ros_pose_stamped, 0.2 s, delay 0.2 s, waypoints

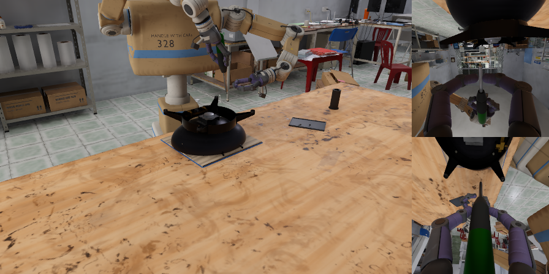R 369 103 291, -14 47 -87, -94 -35 -4, 26, tips 0 -22 146, 0 21 146. L 359 167 181, 17 -97 -17, 99 17 0, 6, tips 0 11 130, 0 -11 131. Base. Camera 1474 -311 542, -86 27 -43, 30 95 0
right_pose: {position: {x: 0.3694, y: 0.1027, z: 0.2906}, orientation: {x: -0.797, y: 0.549, z: 0.197, w: 0.160}}
right_gripper: {position: 0.0264}
right_thumb: {thumb_x: 0.0000, thumb_y: -0.0218, thumb_z: 0.1456}
right_index: {index_x: 0.0000, index_y: 0.0212, index_z: 0.1458}
left_pose: {position: {x: 0.3592, y: 0.1670, z: 0.1810}, orientation: {x: 0.493, y: 0.586, z: -0.413, w: 0.493}}
left_gripper: {position: 0.0056}
left_thumb: {thumb_x: 0.0000, thumb_y: 0.0112, thumb_z: 0.1300}
left_index: {index_x: 0.0000, index_y: -0.0110, index_z: 0.1308}
base: {forward: 0.0000, left: 0.0000, turn_left: 0.000}

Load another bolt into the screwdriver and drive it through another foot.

right_pose: {position: {x: 0.3699, y: 0.0995, z: 0.2917}, orientation: {x: -0.797, y: 0.548, z: 0.197, w: 0.161}}
right_gripper: {position: 0.0116}
right_thumb: {thumb_x: 0.0000, thumb_y: 0.0061, thumb_z: 0.1327}
right_index: {index_x: 0.0000, index_y: -0.0175, index_z: 0.1241}
left_pose: {position: {x: 0.3596, y: 0.1643, z: 0.1812}, orientation: {x: 0.494, y: 0.586, z: -0.413, w: 0.492}}
left_gripper: {position: 0.0057}
left_thumb: {thumb_x: 0.0000, thumb_y: 0.0108, thumb_z: 0.1301}
left_index: {index_x: 0.0000, index_y: -0.0106, index_z: 0.1308}
base: {forward: 0.0337, left: -0.1091, turn_left: 0.251}
